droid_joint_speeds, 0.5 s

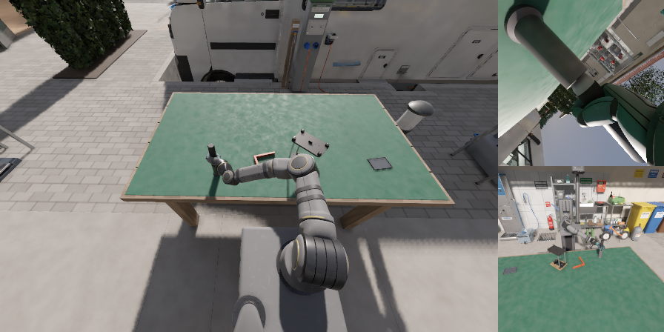R joints 10 90 58 92 -23 -50 -143, 572 347 138, 100 0 -8, 0 100 -6, 0, tips 28 49 87, 17 32 65, 4 32 65. Torso joints 594. Base. Head 1 55. Camera 12 159 796, 58 1 -82, 2 -100 0

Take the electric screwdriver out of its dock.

[0.02, -0.06, 0.02, 0.05, 0.06, 0.01, -0.02, 1.00, -0.001, 0.008, -0.004, 0.000, 0.002, -0.009, 0.000, 0.005, -0.010, 0.000, 0.000, 0.000, 0.000, 0.00, 0.00]
